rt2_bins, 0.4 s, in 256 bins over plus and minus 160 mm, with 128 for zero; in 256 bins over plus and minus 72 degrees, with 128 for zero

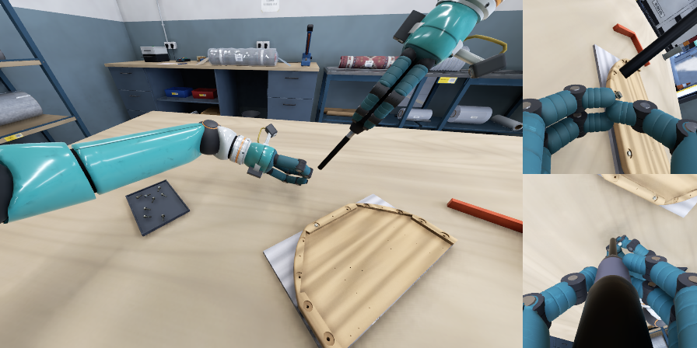R 532 -101 200, -1 42 -91, -93 34 16, 19, tips 0 -17 144, 12 19 146, -12 18 146. L 516 -24 67, 2 -95 -32, -65 -26 72, 0, tips 0 5 128, 12 -4 130, -12 -4 130. Base. Head 12 36. Camera 194 18 298, 79 16 -59, 20 -98 0

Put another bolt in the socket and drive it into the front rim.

0 128 128 128 128 128 128 247 128 128 128 128 128 128 128 128 128 129 117 125 127 130 129 255 128 128 128 128 128 128 128 128 128 128 128 128 128 128
